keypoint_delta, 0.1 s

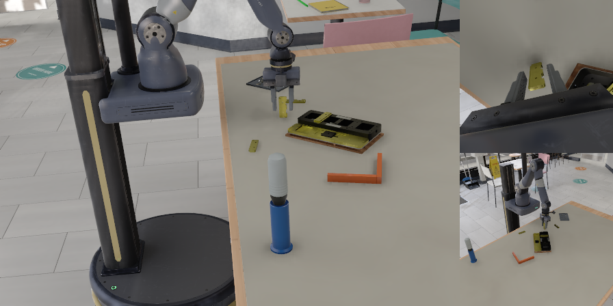R 107 724 1765, -1 100 -6, 99 0 -13, 40. Base. Camera 763, -4 44 90, 100 8 0

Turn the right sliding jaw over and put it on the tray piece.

R503504522493493462493494461 B500500500
